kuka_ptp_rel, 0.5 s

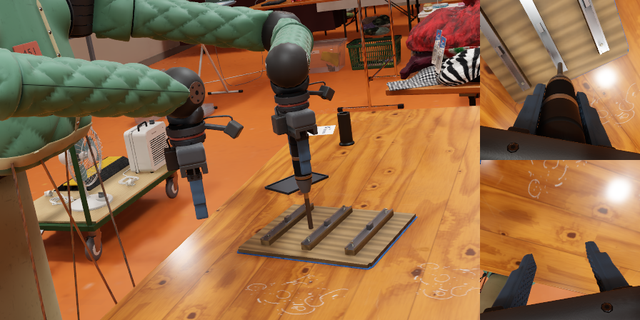R joints 95 54 -112 127 -100 74 44, 599 -213 202, 0 0 -100, 50 -87 0, 60. L joints 71 33 -83 107 74 -91 113, 711 36 188, 0 1 -100, 64 -77 0, 35. Torso joints 757. Camera 1190 -1274 635, -41 87 -29, 91 38 -15

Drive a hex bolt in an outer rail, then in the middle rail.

L: PTP_REL {A1 -0.19, A2 -0.09, A3 -0.10, A4 -0.09, A5 -0.22, A6 0.14, A7 0.02}
L: GRIP(25.2)
